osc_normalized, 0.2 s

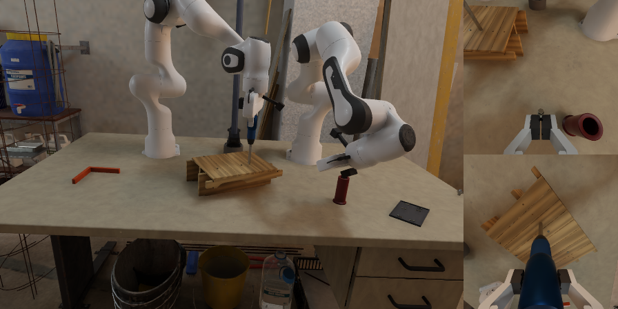R 404 54 266, -1 -1 -100, 97 -26 0, 37. L 530 319 157, -71 -40 -58, -49 87 1, 2. Camera 1473 -35 515, -94 2 -33, 0 100 5

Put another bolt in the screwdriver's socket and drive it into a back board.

[-0.001, -0.005, -0.006, 0.000, 0.000, 0.000, 0.33, -0.015, -0.151, 0.005, -0.075, 0.101, 0.383, 1.00]
